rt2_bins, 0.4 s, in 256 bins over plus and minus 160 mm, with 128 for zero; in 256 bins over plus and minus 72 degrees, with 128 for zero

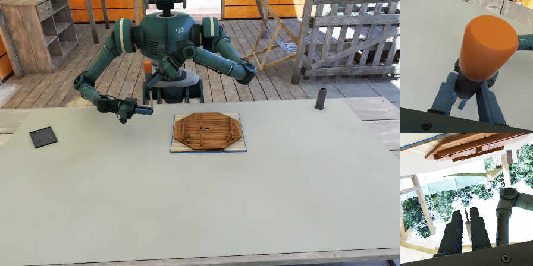R 426 -78 131, 17 98 -10, -98 17 0, 12. L 427 -67 266, 14 -79 -60, -98 -17 0, 29. Base. Camera 1610 95 793, -83 3 -55, 5 100 -1

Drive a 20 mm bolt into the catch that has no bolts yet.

0 123 98 128 122 125 129 220 128 128 128 128 128 128 255 128 128 128
